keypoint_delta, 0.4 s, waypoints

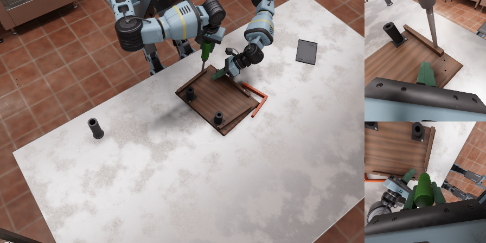R 112 995 905, -4 100 8, -93 -6 36, 33. L 159 1169 885, -78 61 -14, 11 35 93, 0. Base. Camera 1961, 1 88 48, 100 -1 0

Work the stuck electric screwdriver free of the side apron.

R502509500483501501502500494 L499519503506508509504506500 B500500500
